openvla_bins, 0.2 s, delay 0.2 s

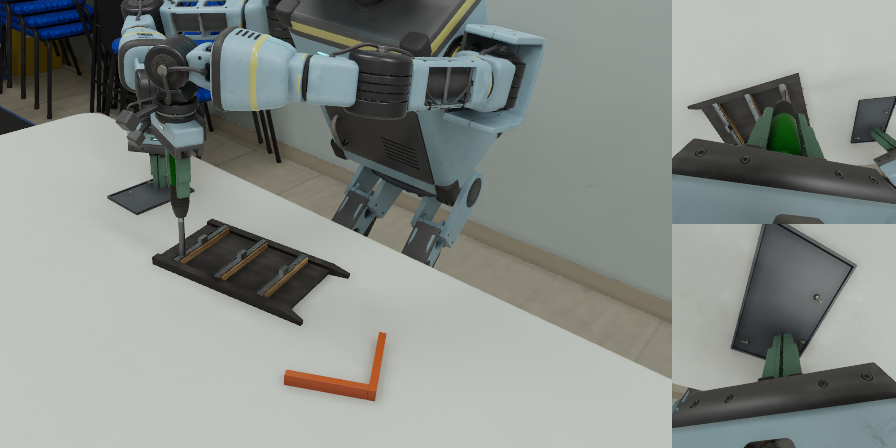R -371 -90 1472, -8 86 50, -100 -9 -1, 2. L -260 -65 1156, -8 86 50, -52 -46 72, 31. Base. Camera 1461, 8 -86 -50

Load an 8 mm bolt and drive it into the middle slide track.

129 125 127 128 128 128 1 128 128 128 128 128 128 0 128 128 128
